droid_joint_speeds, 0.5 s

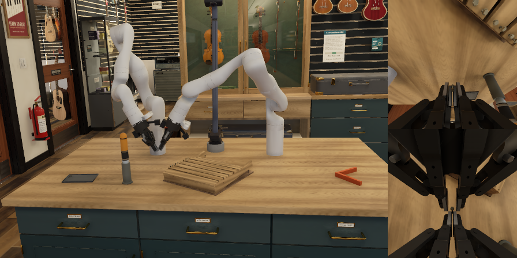R joints -38 24 -25 132 -30 37 130, 340 -273 123, 0 48 -88, 100 0 0, 2. L joints 22 56 -63 93 61 37 167, 339 -232 133, 0 -50 -87, 100 0 0, 14. Camera 2002 176 633, -96 -14 -24, -14 99 -4

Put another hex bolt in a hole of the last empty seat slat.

[0.00, 0.00, 0.00, 0.00, 0.00, 0.00, 0.00, 1.00, 0.00, 0.01, 0.00, -0.01, 0.00, 0.00, 0.00, 0.93]
